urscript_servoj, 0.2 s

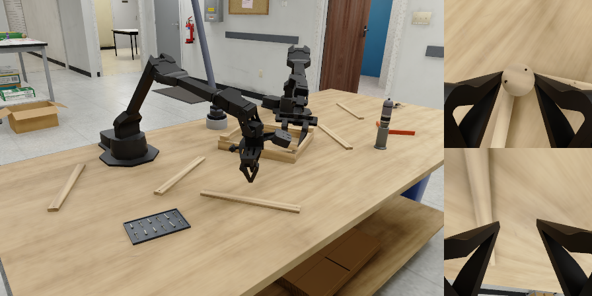R joints 13 37 66 11 77 -29, 560 -315 65, -4 18 -98, -63 76 16, 51. L joints 49 43 61 9 41 -15, 478 -36 69, 30 -50 -81, -85 -52 0, 39. Camera 1199 -960 512, -71 59 -37, 64 77 0
servoj([0.2287, 0.6482, 1.1449, 0.1897, 1.3487, -0.5025]) # right
rq_move(60) # right
servoj([0.8473, 0.7506, 1.0623, 0.1575, 0.7237, -0.2615]) # left
rq_move(102) # left

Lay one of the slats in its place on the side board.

servoj([0.2177, 0.7115, 1.0537, 0.0643, 1.3744, -0.3820]) # right
servoj([0.8474, 0.7556, 1.0704, 0.1575, 0.7084, -0.2654]) # left
rq_move(141) # left
